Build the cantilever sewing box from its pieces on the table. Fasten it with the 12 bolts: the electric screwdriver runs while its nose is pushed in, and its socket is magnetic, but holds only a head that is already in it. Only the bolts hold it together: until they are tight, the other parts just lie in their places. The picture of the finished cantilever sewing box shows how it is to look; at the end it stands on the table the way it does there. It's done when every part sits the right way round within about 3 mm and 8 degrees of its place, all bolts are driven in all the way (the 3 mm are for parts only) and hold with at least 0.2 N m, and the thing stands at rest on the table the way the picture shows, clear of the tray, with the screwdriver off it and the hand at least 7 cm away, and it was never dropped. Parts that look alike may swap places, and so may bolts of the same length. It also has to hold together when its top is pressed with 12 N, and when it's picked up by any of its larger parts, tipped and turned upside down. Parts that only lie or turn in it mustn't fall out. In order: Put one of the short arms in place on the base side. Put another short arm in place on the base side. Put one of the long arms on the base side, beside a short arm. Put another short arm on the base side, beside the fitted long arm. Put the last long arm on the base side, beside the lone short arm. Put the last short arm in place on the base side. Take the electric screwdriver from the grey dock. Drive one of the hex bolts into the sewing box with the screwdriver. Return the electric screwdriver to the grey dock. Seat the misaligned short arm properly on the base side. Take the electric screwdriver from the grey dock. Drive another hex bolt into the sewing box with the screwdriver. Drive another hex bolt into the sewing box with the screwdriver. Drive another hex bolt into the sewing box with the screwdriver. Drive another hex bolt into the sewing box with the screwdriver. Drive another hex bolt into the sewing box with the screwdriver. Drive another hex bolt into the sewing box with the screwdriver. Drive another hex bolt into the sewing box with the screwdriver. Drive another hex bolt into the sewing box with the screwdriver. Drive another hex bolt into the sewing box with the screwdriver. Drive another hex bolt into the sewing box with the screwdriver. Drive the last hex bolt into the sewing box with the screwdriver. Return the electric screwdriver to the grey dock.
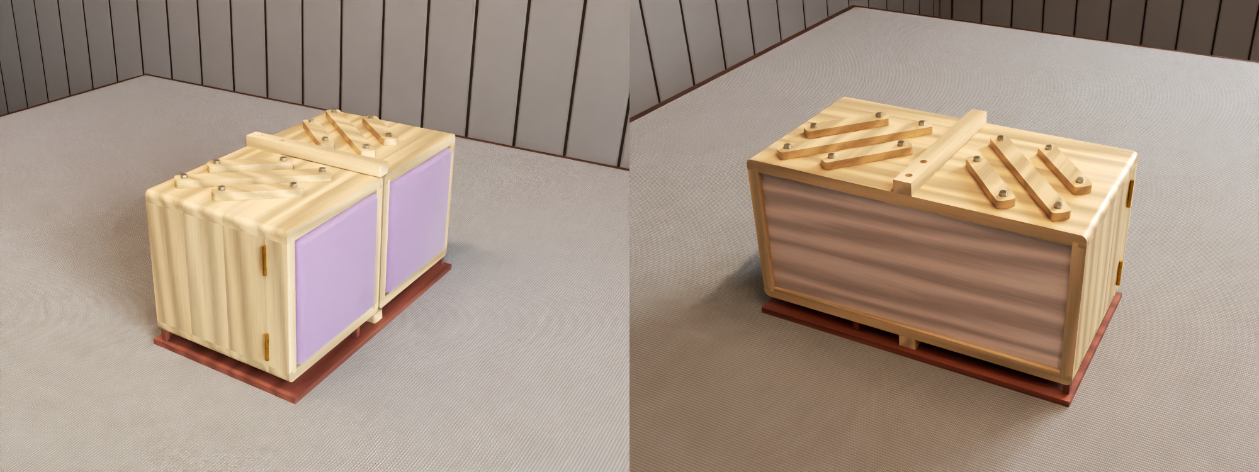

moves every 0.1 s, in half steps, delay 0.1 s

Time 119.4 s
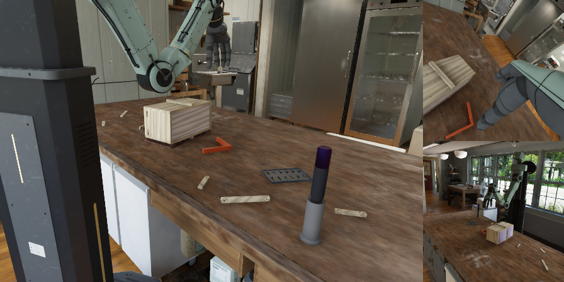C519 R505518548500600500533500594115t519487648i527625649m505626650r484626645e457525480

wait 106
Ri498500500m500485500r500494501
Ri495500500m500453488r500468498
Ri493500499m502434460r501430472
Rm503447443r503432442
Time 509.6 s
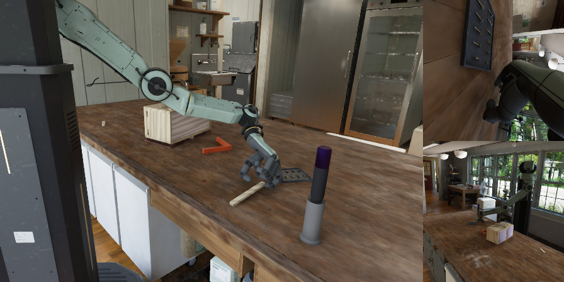C519 R538603448458570443580500440025t522526629i523587631m508552590r487549580e458531479

R510480511t500505499i500495498m500500497r500500498
R503474502503500499500t501510498i501490497m500499496r500500496
R493474493505500496500t501516496i502485495m500500496
R485474486506502494500t502517494i503485494m500500496r500500496
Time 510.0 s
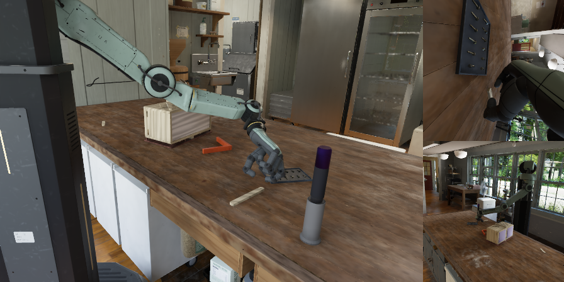C519 R540599450458571443580500440017t522531628i523581629m508552587r487549578e459530479

R486472484505502496500t501513496i502489496m500500496r500500497
R484480481509502494500t499491503i498510505m500499504r500500504
R478492475516502489500t498486506m500499504
R473498467521502485500
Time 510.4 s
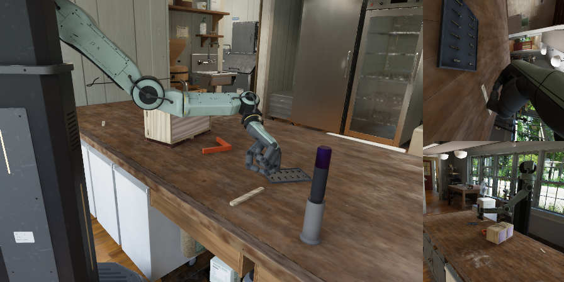C519 R537594447461576448580499439000t524545624i525569625m508552584r487549575e450539475

R471498463523502482500m499501503
R468500461524504480500
R467500458527504479500m500501502
R467500458527504479500
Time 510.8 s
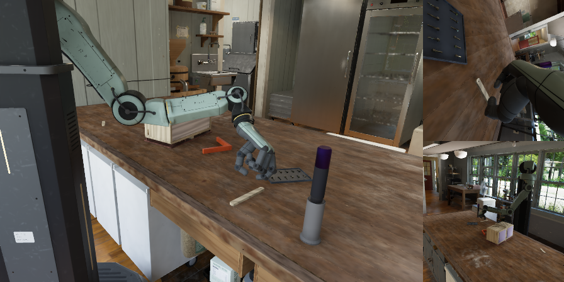C519 R532594440472589464578500438014t522533629i523580630m508552589r487549579e437550468

R466500460527504479500
R467502463525504478500
R466502460526504476500
R464502459526502476500
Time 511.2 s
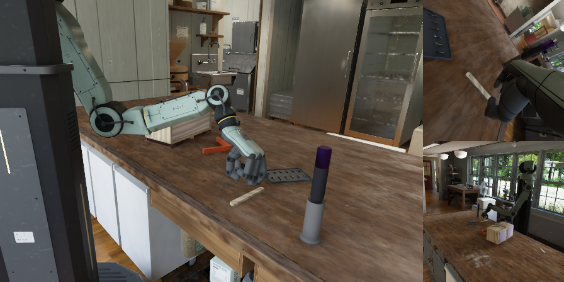C519 R525595432487598484577500436015t522532629i523581630m508552590r487549579e423557460

R464502459525502478500
R467502458525504478500
R468502461525504478500
R469504467524502480500
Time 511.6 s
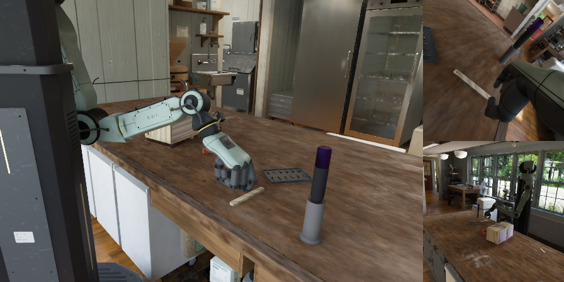C519 R518595424504600505575500434015t522532629i523581630m508552590r487549579e409561456

R478502475517502485500
R486500484511502490500
R494500494
hold
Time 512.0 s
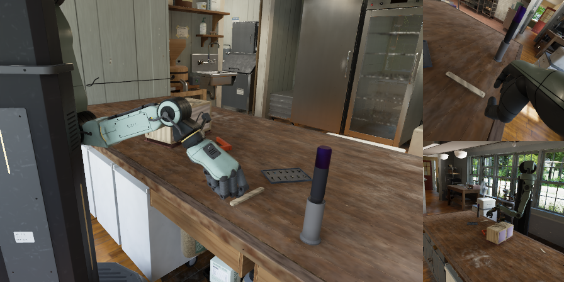C519 R513595419516597518574500433015t522532629i523581630m508552590r487549579e402563455

R500500500
hold
hold
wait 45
R509504508501502498500
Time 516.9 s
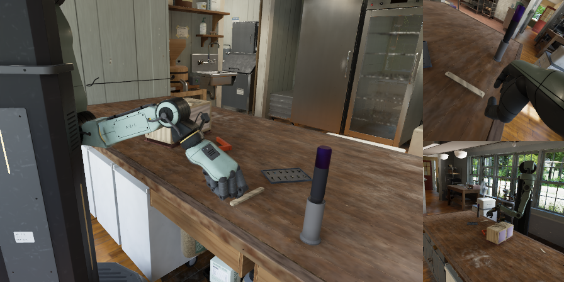C519 R513596419516597519574500433015t522532629i523581630m508552590r487549579e401563455

R522508518501504498500
R542514535500508500500
R561520550500512500500
R569528555500512500500
